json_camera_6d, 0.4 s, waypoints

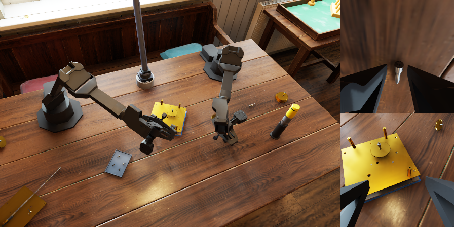R -19 47 1067, 32 -6 94, 86 44 -27, 60. L 269 115 1184, 30 42 86, -48 -71 51, 22. Camera 1001, 7 -62 -78
{"right": {"position": [-0.019, 0.047, 1.067], "rotation": [0.400, -0.895, -0.197, 0.857, 0.441, -0.265], "gripper": 0.060}, "left": {"position": [0.269, 0.115, 1.184], "rotation": [-0.824, 0.566, 0.010, -0.481, -0.710, 0.515], "gripper": 0.022}}

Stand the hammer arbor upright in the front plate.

{"right": {"position": [-0.019, 0.047, 1.067], "rotation": [0.400, -0.895, -0.197, 0.857, 0.442, -0.265], "gripper": 0.060}, "left": {"position": [0.269, 0.116, 1.186], "rotation": [-0.825, 0.565, 0.018, -0.478, -0.714, 0.511], "gripper": 0.022}}
